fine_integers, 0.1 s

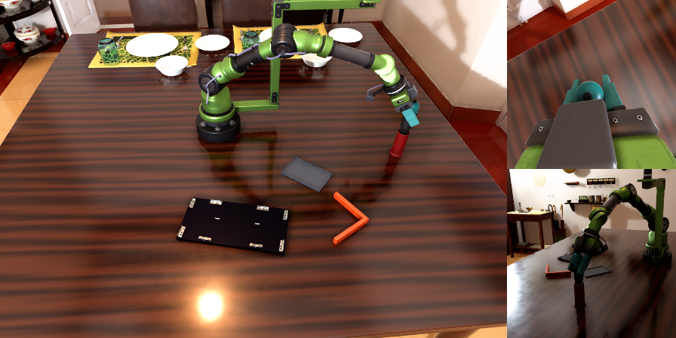R 201 645 158, 19 59 -79, 95 -30 0, 40. Camera 1111 41 865, -71 6 -70, 9 100 0
20104,64497,15752,-21363,-15730,-7418,3966

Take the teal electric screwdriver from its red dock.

20202,64487,18050,-21361,-15715,-7444,1979
